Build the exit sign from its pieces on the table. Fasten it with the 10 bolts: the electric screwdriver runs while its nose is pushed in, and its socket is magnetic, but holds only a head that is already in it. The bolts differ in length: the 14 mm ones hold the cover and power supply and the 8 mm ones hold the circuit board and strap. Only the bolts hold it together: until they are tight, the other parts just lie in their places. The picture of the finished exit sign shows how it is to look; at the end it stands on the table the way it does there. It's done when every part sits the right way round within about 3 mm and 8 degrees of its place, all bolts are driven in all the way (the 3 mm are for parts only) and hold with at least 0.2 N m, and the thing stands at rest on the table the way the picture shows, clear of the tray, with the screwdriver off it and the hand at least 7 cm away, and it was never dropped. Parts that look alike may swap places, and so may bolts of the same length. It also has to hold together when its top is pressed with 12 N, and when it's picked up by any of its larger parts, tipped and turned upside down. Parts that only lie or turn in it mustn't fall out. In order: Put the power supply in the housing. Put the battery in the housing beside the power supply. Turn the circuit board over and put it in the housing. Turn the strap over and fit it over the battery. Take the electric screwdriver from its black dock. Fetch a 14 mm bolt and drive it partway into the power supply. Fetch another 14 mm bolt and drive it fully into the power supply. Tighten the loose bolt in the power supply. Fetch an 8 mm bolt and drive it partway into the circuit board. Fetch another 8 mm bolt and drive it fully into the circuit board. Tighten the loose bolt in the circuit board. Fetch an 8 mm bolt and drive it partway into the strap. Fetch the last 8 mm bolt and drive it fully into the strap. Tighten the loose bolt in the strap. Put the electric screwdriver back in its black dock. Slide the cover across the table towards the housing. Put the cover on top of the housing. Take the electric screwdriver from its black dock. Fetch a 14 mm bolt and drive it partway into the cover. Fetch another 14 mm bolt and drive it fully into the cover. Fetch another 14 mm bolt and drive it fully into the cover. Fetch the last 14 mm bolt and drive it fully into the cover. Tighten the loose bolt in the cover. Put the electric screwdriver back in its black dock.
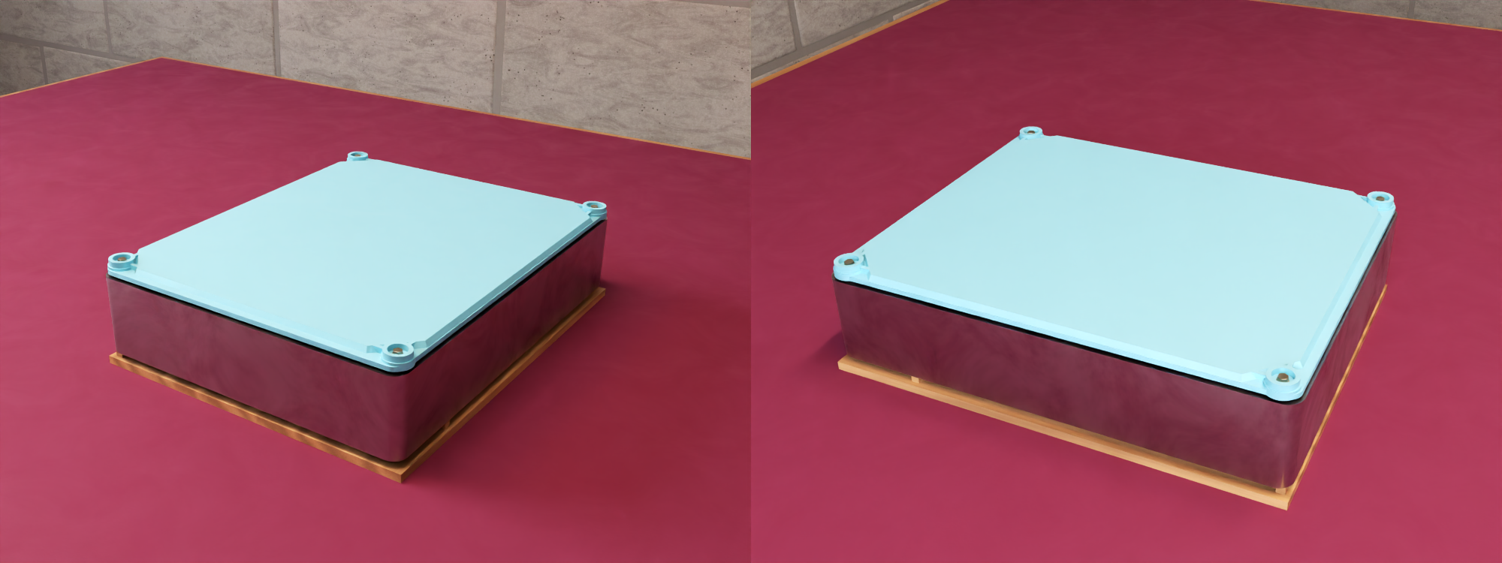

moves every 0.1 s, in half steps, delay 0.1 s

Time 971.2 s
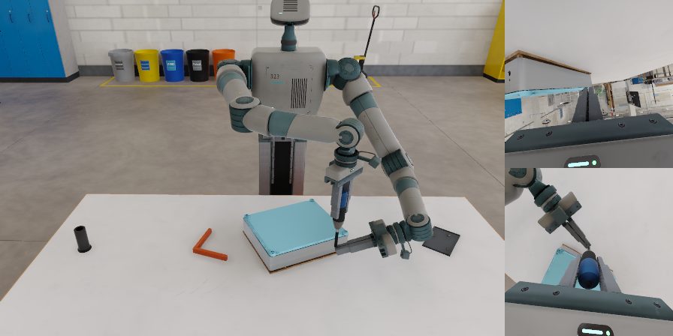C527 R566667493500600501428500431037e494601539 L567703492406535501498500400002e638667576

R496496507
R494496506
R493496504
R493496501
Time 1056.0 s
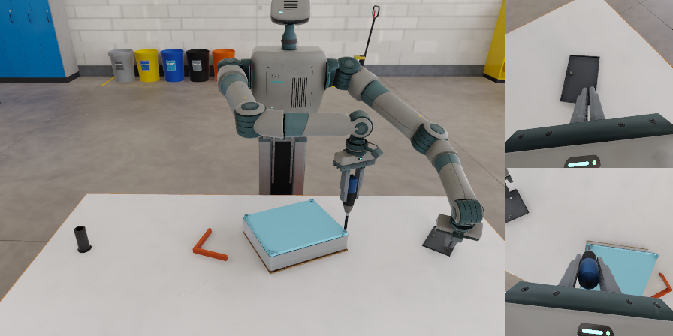C527 R581672521500600501408500462037e498606540 L675719519522584550591501458006e659636568

R497498503
hold
R497500503
R497500503
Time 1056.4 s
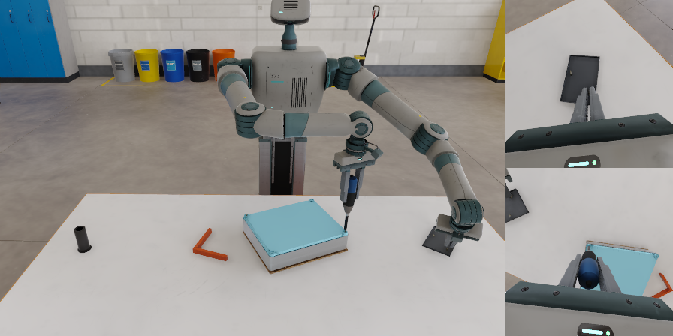C527 R581672521500600501408500462037e498606540 L675719519522584550591501458006e659636568

R497502503
R499500501
R499500501
R499500501
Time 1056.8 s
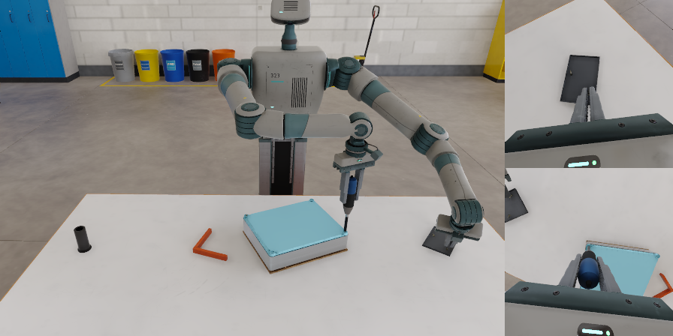C527 R581673521500600501408500462037e498607540 L675719519522584550591501458006e659636568

R499502504
hold
R497496503
hold
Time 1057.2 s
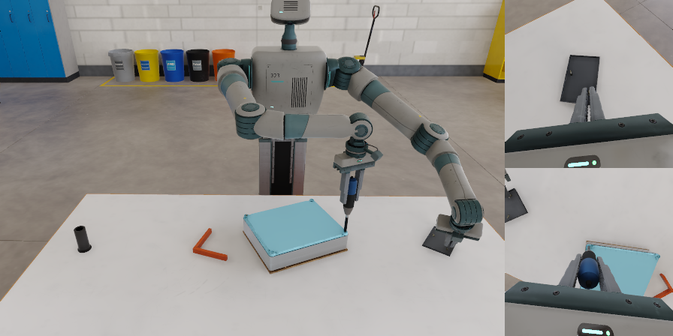C527 R581673521500600501408500462037e498607540 L675719519522584549591501458006e659636568

hold
hold
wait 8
R503496500
R506498497
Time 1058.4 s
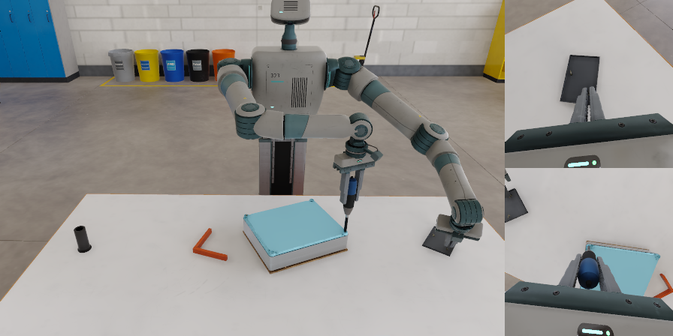C527 R581673521500600501408500462037e498607540 L675719519522584550591501458006e659636568

hold
hold
R499498504
R496498510
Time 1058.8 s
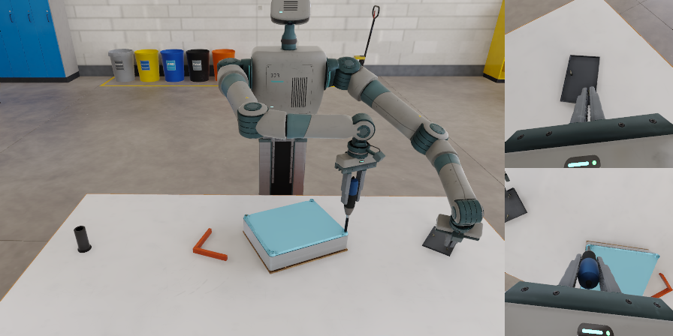C527 R581673521498600502407499462037e500607541 L675719519522584549591501458006e659636568

R493498513
R492498514
R493498513
hold
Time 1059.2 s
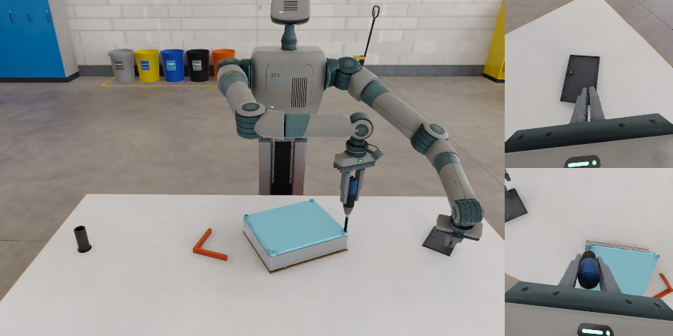C527 R581673522499600500408499462037e498607540 L675719519522584550591501458006e659636568

R499498504
R500498500
R501498496
R503498491
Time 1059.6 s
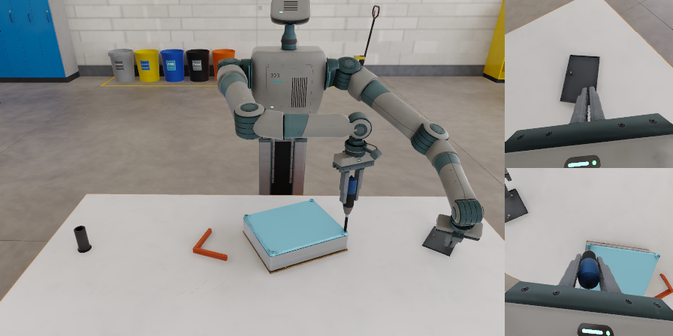C527 R581673522500600500408500462037e497607540 L675719519522584549591501458006e659636568

hold
hold
R497498503
R494498509
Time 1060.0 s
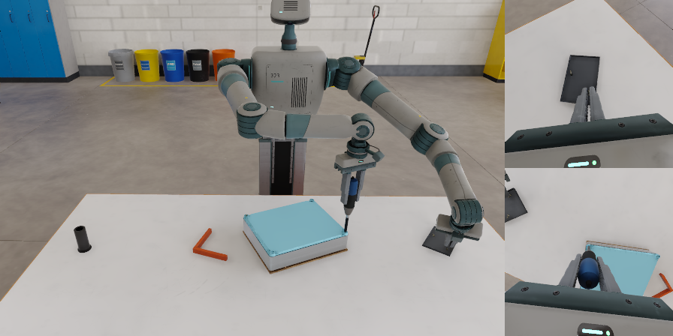C527 R581673521499600502408500462037e499607540 L675719519522584549591501458006e659636568

R493498513
R492498514
R493496513
hold
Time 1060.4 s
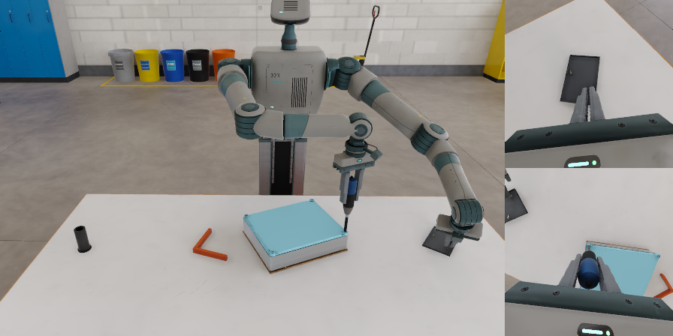C527 R581673522500600500408500462037e497607540 L675719519522584550591501458006e659636568

R499496504
R500496500
R503498494
R503498491
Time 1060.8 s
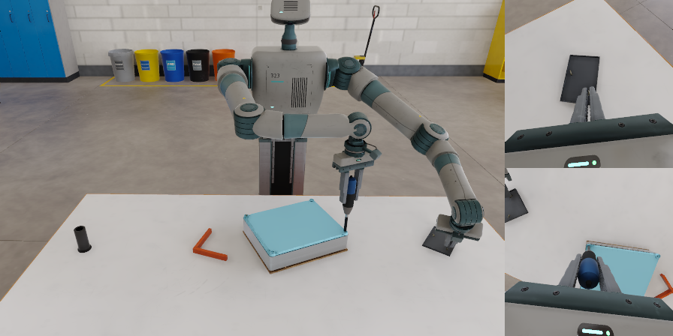C527 R581673522500600500408500462037e497607540 L675719519522584549591501458006e659636568

R501498493
hold
R497498503
R494498509
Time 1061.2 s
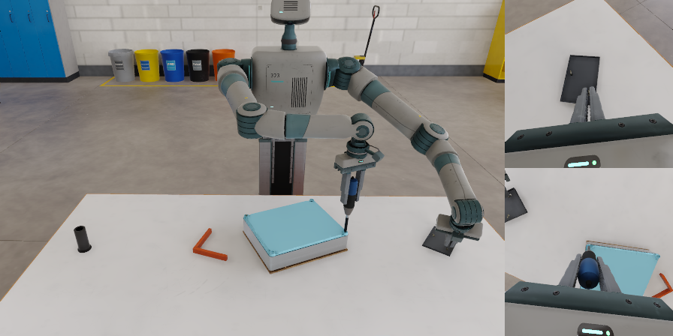C527 R581673521499600502408500462037e499607540 L675719519522584549591501458006e659636568

R492498511
R492498514
hold
R494498509
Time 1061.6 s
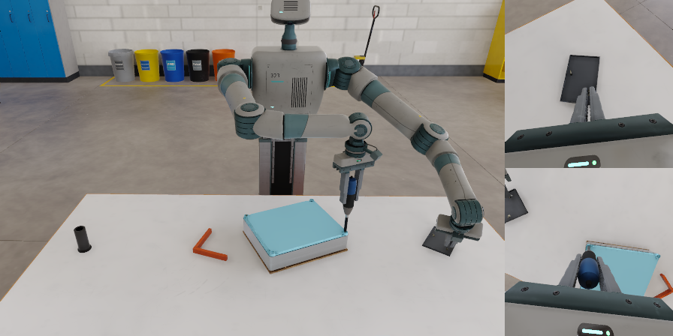C527 R580673522500600500407500462037e497607540 L675719519522584550591501458006e659636568

R497498503
R499498499
R500498497
R501498496
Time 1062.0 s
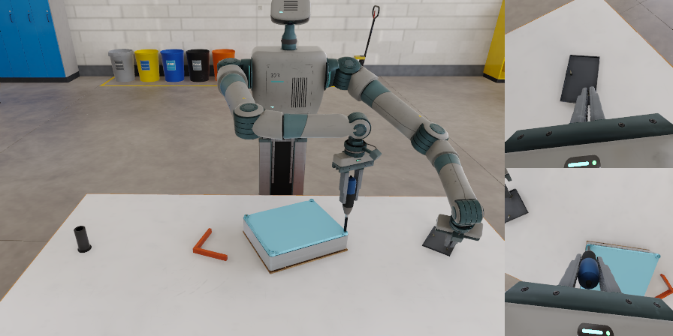C527 R580673522500600500408500462037e497607540 L675719519522584549591501458006e659636568

hold
R500498500
R500498503
R500498506
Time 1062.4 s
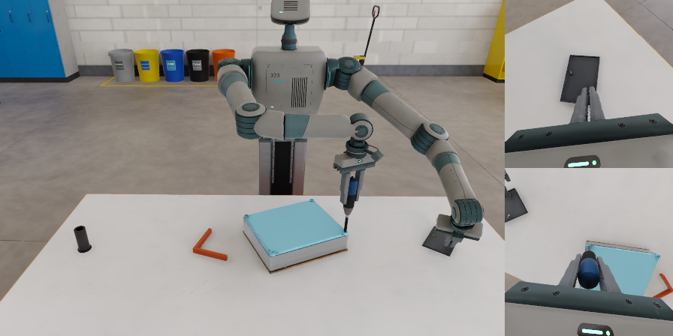C527 R581673521499600502408500462037e498607540 L675719519522584549591501458006e659636568

hold
R499498504
hold
hold
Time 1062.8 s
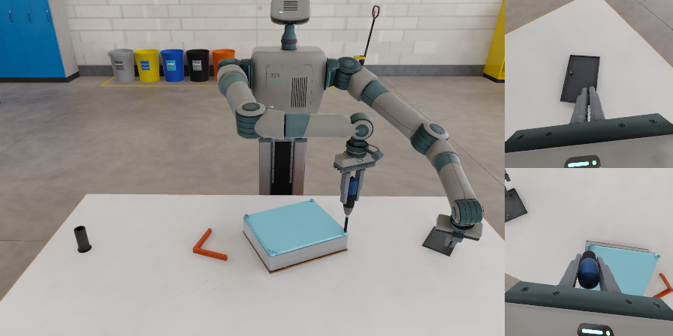C527 R581673521499600501408500462037e498607540 L675719519522584550591501458006e659636568

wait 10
R497502503
R497508503
R497510503
hold
hold
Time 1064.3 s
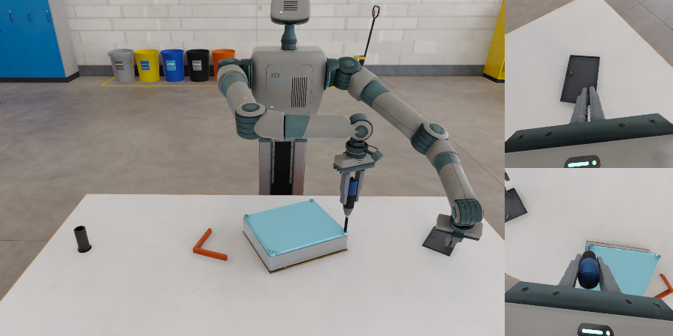C527 R581674521499600501408500462037e498607540 L675718519522584549591501458006e659636568

hold
hold
hold
hold
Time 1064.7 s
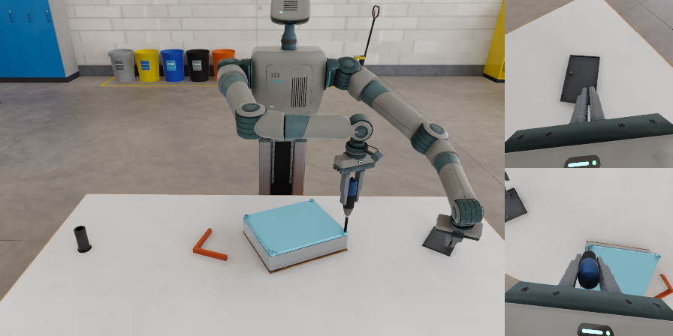C527 R581674521499600501408500462037e498608540 L675719519522584549591501458006e659636568

hold
hold
hold
hold
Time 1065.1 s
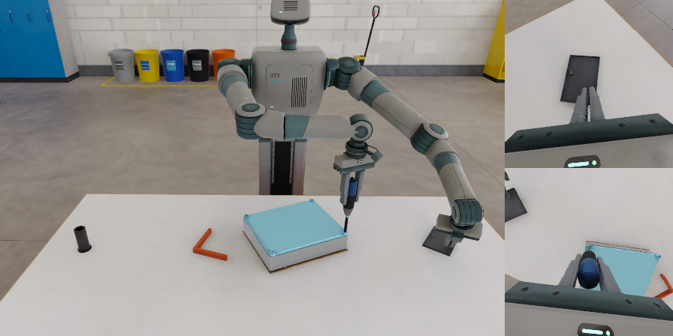C527 R581674521499600501408500462037e498608540 L675719519522584549591501458006e659636568

hold
hold
hold
hold
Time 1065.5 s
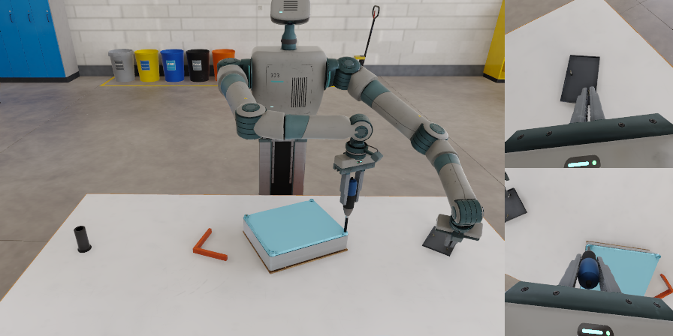C527 R581674521499600501408500462037e498608540 L675719519522584549591501458006e659636568

hold
hold
hold
hold
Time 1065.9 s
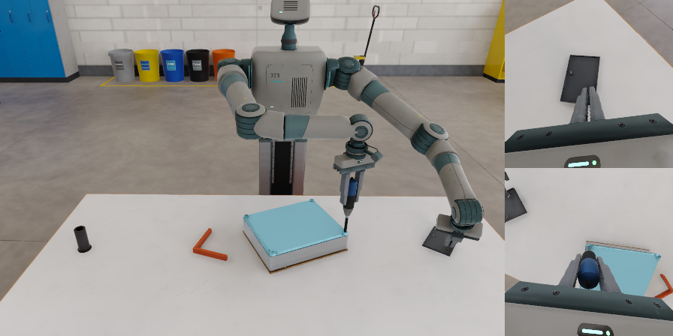C527 R581674521499600501408500462037e498608540 L675719519522584549591501458006e659636568

hold
hold
hold
hold
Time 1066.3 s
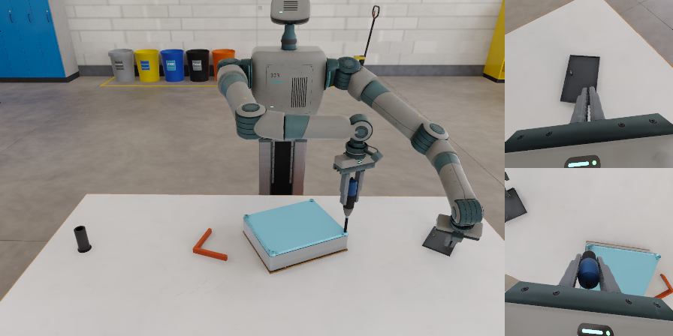C527 R581674521499600501408500462037e498608540 L675719519522584549591501458006e659636568

hold
hold
hold
hold
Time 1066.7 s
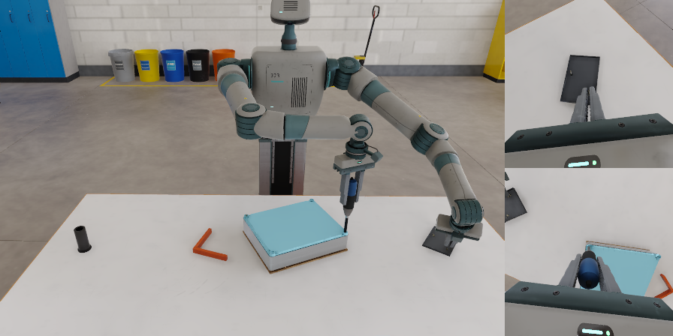C527 R581675521499600501408500462037e498608540 L675719519522584549591501458006e659636568

hold
hold
hold
R497498503
